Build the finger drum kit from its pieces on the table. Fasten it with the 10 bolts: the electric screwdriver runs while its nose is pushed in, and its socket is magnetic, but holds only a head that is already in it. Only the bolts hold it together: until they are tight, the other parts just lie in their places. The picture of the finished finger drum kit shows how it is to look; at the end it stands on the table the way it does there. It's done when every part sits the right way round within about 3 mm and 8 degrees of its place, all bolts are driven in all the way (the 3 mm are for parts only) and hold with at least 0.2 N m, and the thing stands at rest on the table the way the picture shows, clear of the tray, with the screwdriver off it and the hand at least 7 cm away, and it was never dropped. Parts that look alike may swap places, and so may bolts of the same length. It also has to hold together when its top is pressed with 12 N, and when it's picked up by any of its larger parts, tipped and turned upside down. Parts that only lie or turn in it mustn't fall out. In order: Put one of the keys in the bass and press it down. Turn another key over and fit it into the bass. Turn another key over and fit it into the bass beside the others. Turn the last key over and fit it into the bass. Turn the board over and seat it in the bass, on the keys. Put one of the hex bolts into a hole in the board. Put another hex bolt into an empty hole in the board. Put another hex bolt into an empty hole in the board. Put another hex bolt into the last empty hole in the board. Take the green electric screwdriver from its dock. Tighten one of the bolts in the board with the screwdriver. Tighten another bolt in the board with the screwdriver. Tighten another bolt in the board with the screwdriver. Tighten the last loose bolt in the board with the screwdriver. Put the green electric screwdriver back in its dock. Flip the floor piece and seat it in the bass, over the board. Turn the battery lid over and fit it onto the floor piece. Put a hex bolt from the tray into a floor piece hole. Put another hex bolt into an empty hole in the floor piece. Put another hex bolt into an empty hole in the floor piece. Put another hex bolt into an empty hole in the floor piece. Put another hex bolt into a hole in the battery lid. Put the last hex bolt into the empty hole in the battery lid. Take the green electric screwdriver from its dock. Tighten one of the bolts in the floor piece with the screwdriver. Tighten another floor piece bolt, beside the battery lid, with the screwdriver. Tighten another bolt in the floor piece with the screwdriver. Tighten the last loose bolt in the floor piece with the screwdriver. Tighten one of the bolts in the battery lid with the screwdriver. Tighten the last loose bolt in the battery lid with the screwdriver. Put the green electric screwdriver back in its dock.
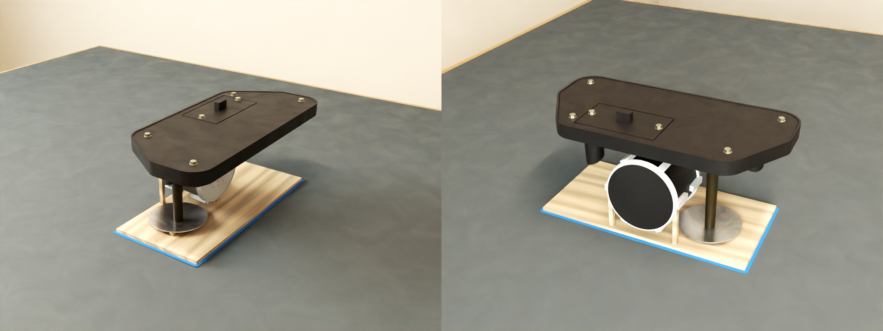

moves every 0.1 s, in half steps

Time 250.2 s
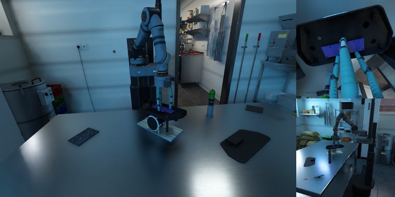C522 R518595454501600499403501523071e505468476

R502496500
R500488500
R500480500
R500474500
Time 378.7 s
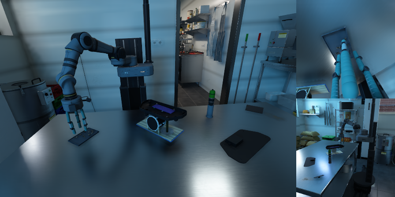C522 R391615432501600500400501509056e409495463

hold
hold
R500502500
hold
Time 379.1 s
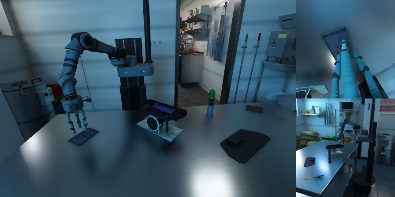C522 R391615432500600500400500509056e409495463

hold
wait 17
R500500500500500500461
R500502500
R500506502
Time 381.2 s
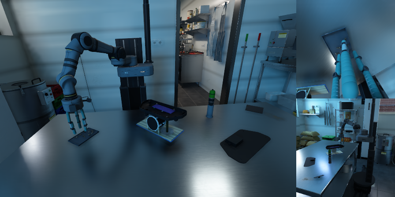C522 R391615432500600500400500509048e409495463

R500510502
R500510500
R500508498
R500510500
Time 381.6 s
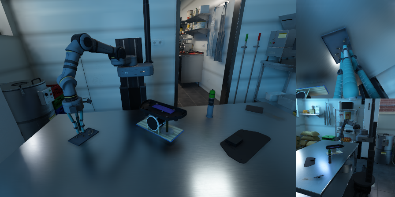C522 R391617432501600500400500509017e409496463

R500510502500498500500
R500510502
R500508500
R500508500
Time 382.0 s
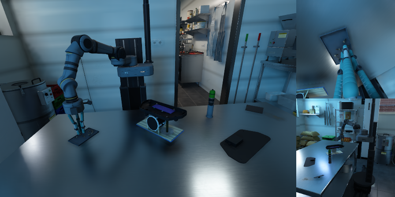C522 R392620432501600500400501508017e408498462

R500510500
R500510500
R500508498
R500508498
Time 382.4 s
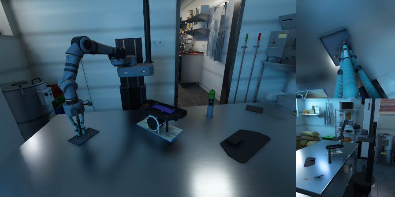C522 R391622432501600500400501508017e408500462

R502508500
R502508502
R500508500
R500508500
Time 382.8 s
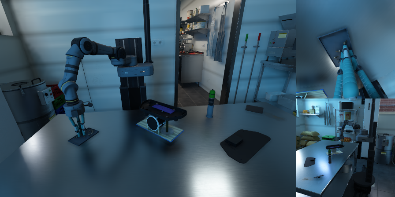C522 R392623432501600500400500508017e408501461

R500506500
R500500500
hold
hold
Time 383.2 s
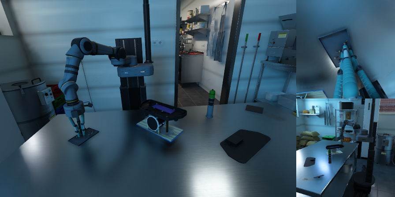C522 R392624432500600500400500508017e408501461

hold
hold
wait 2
R500502500500500500491
R498502500
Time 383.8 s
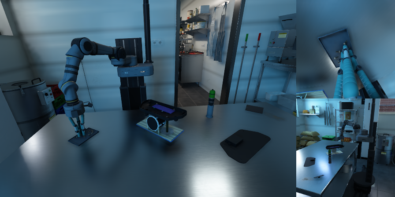C522 R392624432500600500400500508013e408501461

R498502502
hold
hold
hold
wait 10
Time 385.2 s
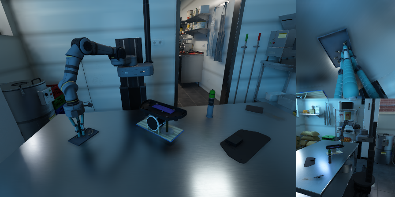C522 R391624432500600500400500508012e408501462

R508488500
R519472502497500496500
R544460506494502491500
R569458511493504483500
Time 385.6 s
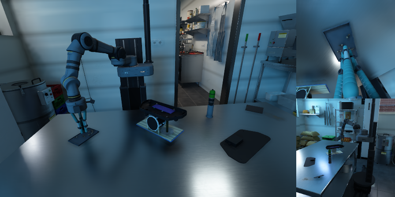C522 R398617433505600497401505510012e409495463

R588460511491506475500
R596462512490508469500
R599464515489508465500
R601464515489508463500
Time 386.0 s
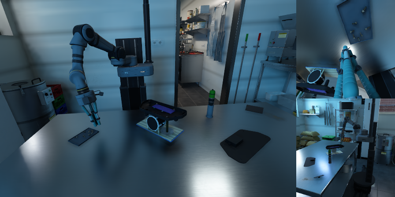C522 R419609437525596489405527514012e412485466

R602464513488508461500
R602464513488508460500
R600462513486508458500
R602462513488508458500
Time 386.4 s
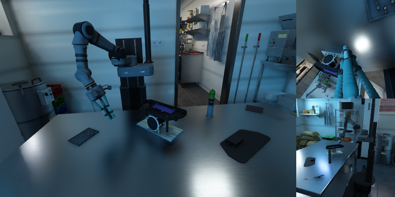C522 R441601440550584478417554516012e412482468

R602462513488508458500
R603462515490508457500
R602460513490508457500
R600460513490506457500
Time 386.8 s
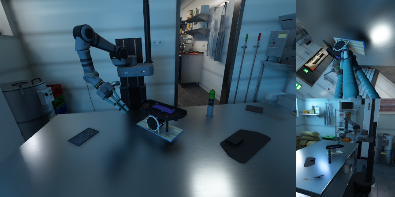C522 R464592443571564468438577516012e412486467

R600462513490504459500
R600464513490504461500
R603468515493504463500
R599472515493504465500
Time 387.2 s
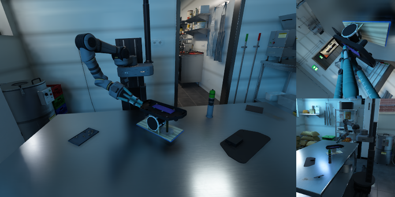C522 R486585446584541463461591513012e415497460

R588480513494504471500
R576490514495502474500
R551508510497500482500
R523526504498500488500
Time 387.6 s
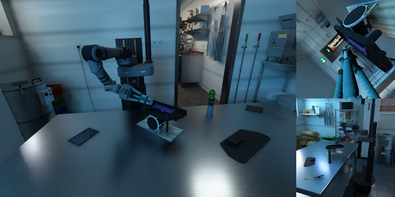C522 R500585448588526461476597510012e423511455

R506522501
R502508502
R500502502
hold
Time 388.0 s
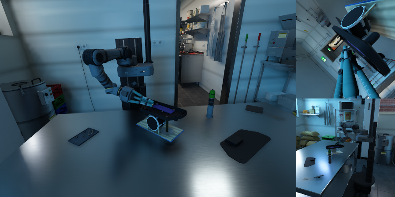C522 R500587449589524461478597510012e423516454

hold
hold
hold
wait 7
R502500500
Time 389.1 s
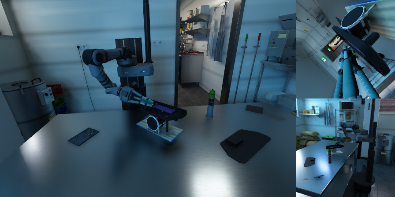C522 R500587448589524461478597510012e423516454

R510502508
R518504519
R523508524
R525510526
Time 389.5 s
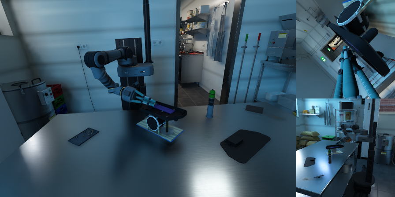C522 R504588453589524461478597510012e425519454

R520512521
R512514512
R505510505500500500500
R500504502
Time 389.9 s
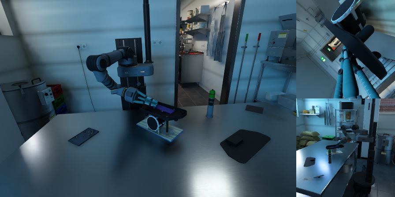C522 R506591455589524461478597510012e427524454

hold
hold
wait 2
R500502500
R500506500
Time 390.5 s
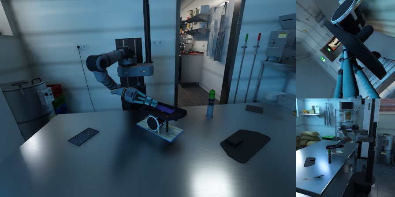C522 R506591455589524461478597510012e426524454

R500508500
R500506500
R500506500
R500506500
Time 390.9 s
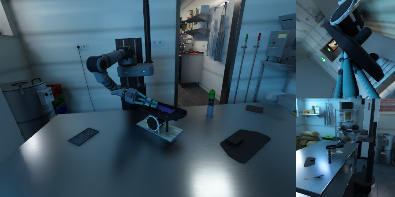C522 R506592455589524461478597510012e427526454

R500506500
R500506500
R500506500
R500500500
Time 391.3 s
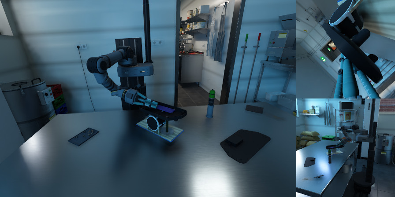C522 R506593455589524461478597510012e427527454

hold
hold
hold
hold
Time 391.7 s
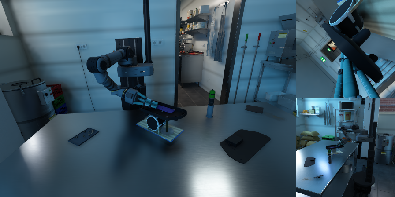C522 R506593455589524461478597510012e427527454

hold
hold
hold
R500500500500500500514
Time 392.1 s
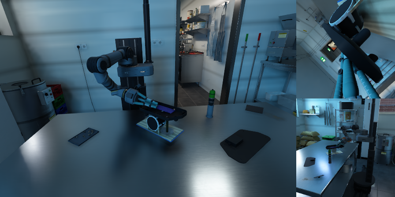C522 R506593455589524461478597510012e427527454

R500500500500500500506
R500498500
hold
hold
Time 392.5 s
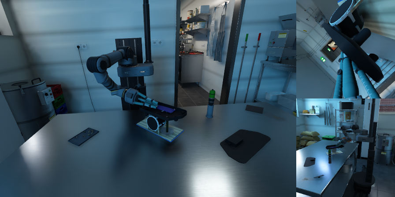C522 R506593455589524461478597510018e427526454

hold
R498494500
R495484497
R490478492
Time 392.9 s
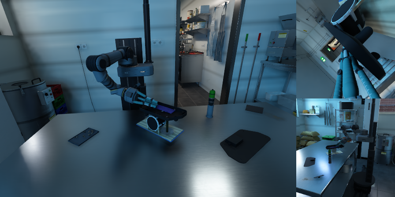C522 R506591454589525461478597510018e426524454

R482478483
R477484476
R477490474
R482494479
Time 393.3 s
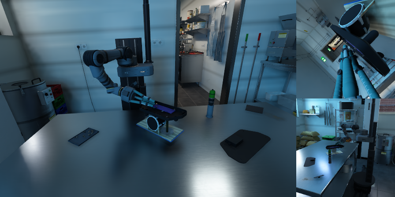C522 R501587450589525461478597510018e424518454

R490496490
hold
hold
hold
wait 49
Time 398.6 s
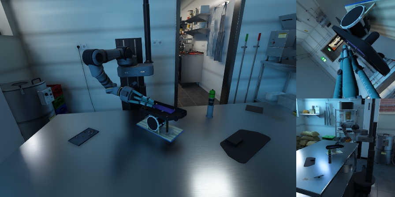C522 R500587449589524461478597510018e423516454

R498490500
R496472499499500504500
R476468494500500510500
R449480490501498516500
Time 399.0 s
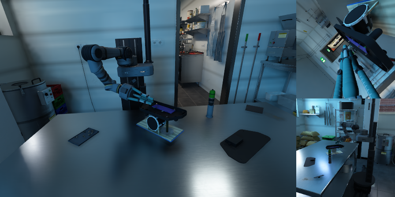C522 R498583448588528461474596510018e422509455

R424496484502498520500
R411510481503496526500
R406520479504494530500
R406524478505494534500
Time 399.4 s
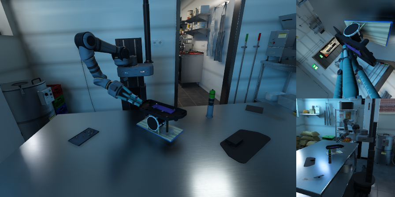C522 R479584445582544464456589511018e413493463

R406528479507494535538
R404530480507494535500
R404530480505494538500
R404530480506492540500
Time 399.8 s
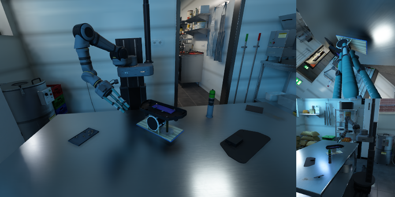C522 R458590440569566470434574512036e411483469

R406530479508490539500
R406530479510490539500
R404530480510490539500
R406530479510490539500
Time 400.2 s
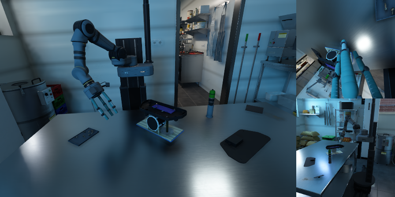C522 R437597436549585479415552510056e412479470

R406530479509490537500
R404528480509488537500
R405528482509488535500
R405530482510490533500
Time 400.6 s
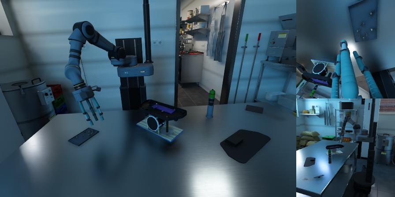C522 R416603432527596488404528505056e412482468

R407532481512490530500
R411532481510490529500
R419532483509492527500
R431532489508494521500
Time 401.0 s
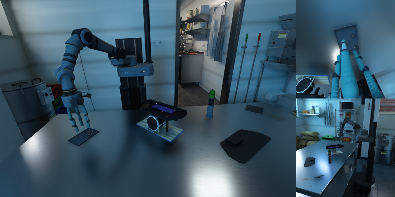C522 R396609428508600497400508500056e410491464

R449532491505496515500
R469532496504496509500
R487526498
hold
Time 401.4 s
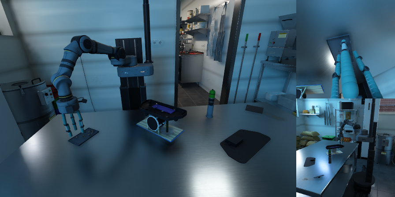C522 R388615426501600500400501498056e408499462

hold
hold
hold
hold
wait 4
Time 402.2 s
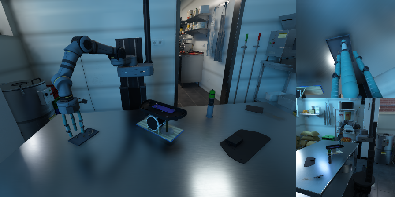C522 R388616426500600500400500497056e408499462

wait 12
R500502500500500500461
R500506500
R500508500
R500508500
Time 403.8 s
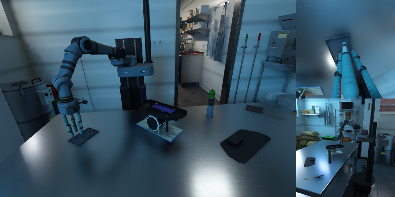C522 R388617426500600500400500497036e408500462

R502508498500498500500
R502508500
R500510500
R500510502500498500500
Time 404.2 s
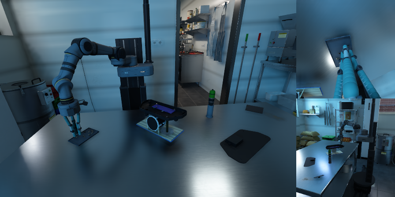C522 R389619426501600500400501496017e408502461

R500510500
R500508500
R500508500
R500508500
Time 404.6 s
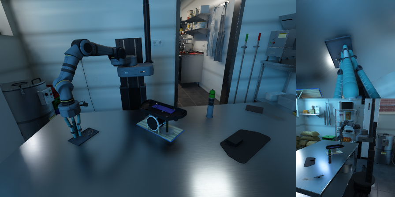C522 R389621426501600500400501496017e408503461

R500510500
R500510500
R500508500
R500508500
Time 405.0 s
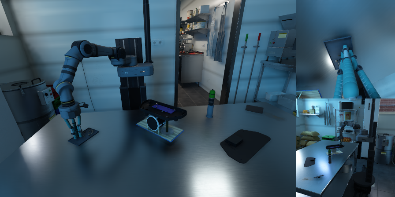C522 R389623426500600500400500496017e408505461

R500508500
R500508500
R500508500
R500500500
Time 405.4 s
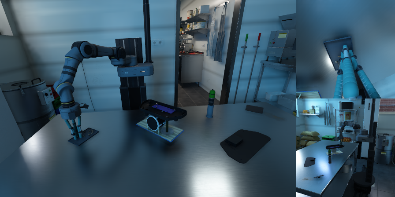C522 R389624426500600500400500496017e408506460

hold
hold
hold
hold
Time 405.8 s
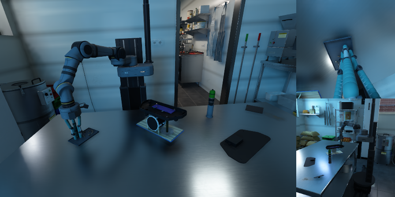C522 R389624426500600500400500496017e408506461

hold
hold
R500500500500498500490
R500502500
hold
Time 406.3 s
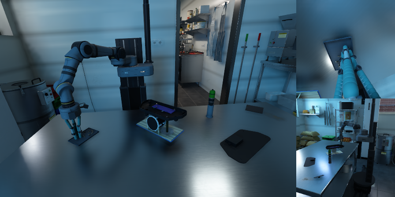C522 R389624426500600500400500495012e408506461

hold
R500502500
hold
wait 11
R506490501
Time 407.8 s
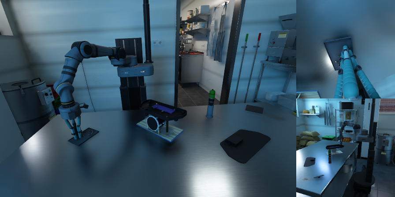C522 R389624426500600500400500495012e408506461

R518474500500500498500
R541464500500500492500
R565462502503500485500
R586466502504500479500
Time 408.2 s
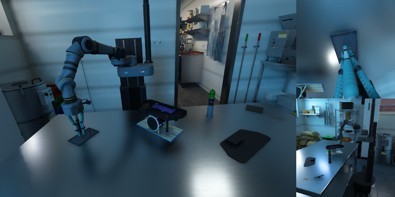C522 R397617426506600500400506495012e411499461

R596468504503498475500
R603468505503498471500
R603468505502500469500
R603470505504498469500
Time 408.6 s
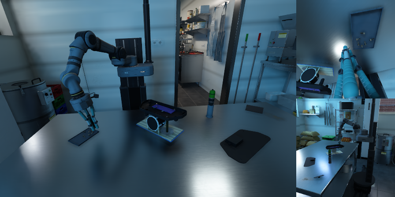C522 R419610427525597502403525495012e416493460

R602472503504498467500
R603472505503500465500
R603470506503500465500
R603468505503498465500
